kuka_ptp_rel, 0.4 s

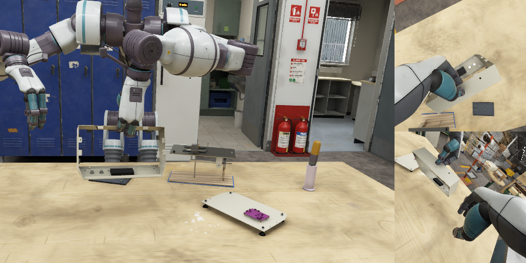R joints 39 60 -16 123 63 -74 9, 598 -303 273, 0 0 -100, 87 50 0, 47, tips 21 24 153, 30 91 155, 6 92 154. L joints 97 24 -81 83 90 -93 70, 682 -37 281, -70 -19 -69, -69 -9 72, 0, tips 21 -49 153, 29 -65 155, 6 -66 155. Torso joints 519. Base. Camera 1734 -21 532, -95 19 -24, 18 98 6

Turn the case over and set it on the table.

R: PTP_REL {A1 -0.06, A2 -0.03, A3 -0.05, A4 -0.04, A5 -0.05, A6 0.02, A7 -0.01}
R: GRIP(46.4)
L: PTP_REL {A1 0.39, A2 -0.56, A3 -3.02, A4 4.23, A5 -8.14, A6 5.49, A7 -9.80}
